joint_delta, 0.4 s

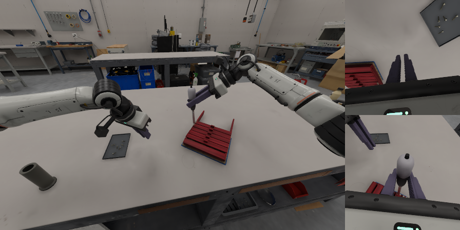R joints 88 26 -68 54 -68 76 -54, 645 -65 181, 15 71 -68, 98 -17 4, 30. L joints 96 44 -90 110 -100 74 -135, 519 133 85, 36 -18 -92, 39 92 -2, 11. Torso joints 222. Base. Camera 158 3 448, 82 3 -57, 4 -100 0

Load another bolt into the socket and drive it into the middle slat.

R444542550508560488446490 L498603500484573565384500 B500500500
